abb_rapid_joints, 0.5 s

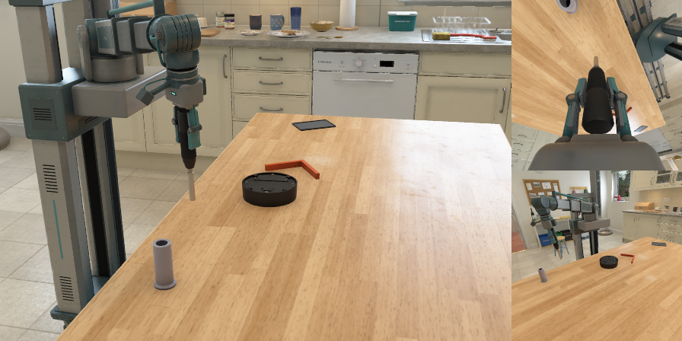R joints 51 98 140 140 4 -105 72, 501 -541 288, -3 14 -99, -84 54 10, 33. Torso joints 685. Base. Camera 954 -1681 674, -24 90 -36, 97 25 -2
MoveAbsJ [51.3,97.6,139.6,139.7,3.6,-104.8,72.5], vmax, fine, tool0;
g_MoveTo 32.9;
Set_torso [685.0];
Set_base [0.0,0.0,0.0];

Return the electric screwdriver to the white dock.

MoveAbsJ [57.0,95.8,170.8,170.8,0.5,-97.2,66.9], vmax, fine, tool0;
g_MoveTo 23.2;
